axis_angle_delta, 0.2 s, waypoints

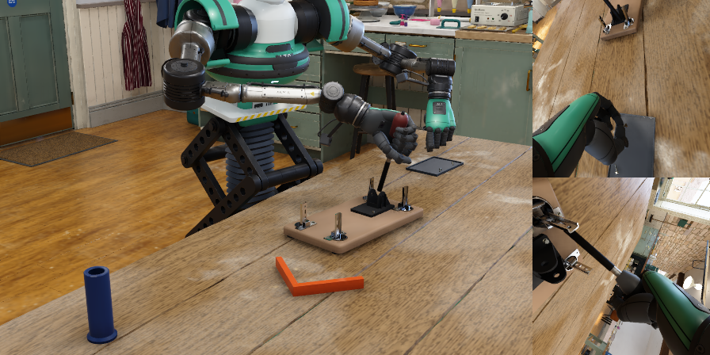R 660 -101 152, 88 -15 -46, 10 99 -13, 0, tips 35 63 103, 20 36 70, 6 35 70, -9 30 67, -21 29 65. L 443 246 60, -20 14 -97, -68 69 25, 0, tips 17 -41 106, 19 -54 108, 7 -44 67, -10 -42 60, -22 -41 54. Base. Camera 1612 -1290 594, -73 60 -31, 64 77 -1

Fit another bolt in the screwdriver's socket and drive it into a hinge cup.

right position: -0.1 0.0 0.1; rotation: 0.23 0.97 0.05 0.3; thumb: -0.1 0.2 -0.1; index: 0.1 0.7 -1.4; middle: 0.1 0.8 -1.3; ring: -0.1 0.9 -1.6; little: 0.0 1.1 -1.7
left position: 0.7 -1.3 0.4; rotation: -0.02 -0.22 0.97 9.2; thumb: 0.0 -0.2 -0.1; index: 0.0 0.2 -0.1; middle: 0.0 0.0 0.0; ring: 0.0 0.0 0.0; little: 0.0 0.0 0.0
base: 0.0 0.0 0.0
